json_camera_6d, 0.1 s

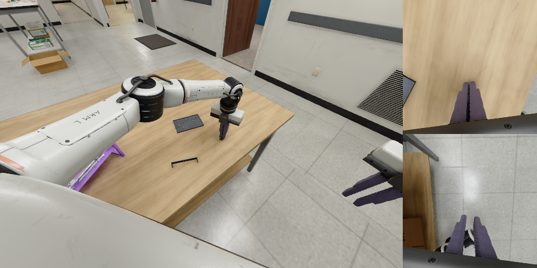R 410 168 373, 0 65 76, 49 67 -56, 17. L 104 7 684, -1 65 76, 88 37 -31, 2. Base. Head 18 50. Camera 542, 0 -65 -76
{"right": {"position": [0.410, 0.168, 0.373], "rotation": [0.872, -0.371, 0.318, 0.489, 0.666, -0.564], "gripper": 0.017}, "left": {"position": [0.104, 0.007, 0.684], "rotation": [0.482, -0.665, 0.570, 0.876, 0.371, -0.308], "gripper": 0.002}, "base": [0.000, 0.000, 0.000], "head": [0.321, 0.867]}

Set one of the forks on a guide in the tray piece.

{"right": {"position": [0.410, 0.168, 0.373], "rotation": [0.872, -0.371, 0.318, 0.489, 0.666, -0.564], "gripper": 0.017}, "left": {"position": [0.104, 0.005, 0.681], "rotation": [0.483, -0.666, 0.569, 0.876, 0.371, -0.309], "gripper": 0.000}, "base": [0.000, 0.000, 0.000], "head": [0.321, 0.867]}
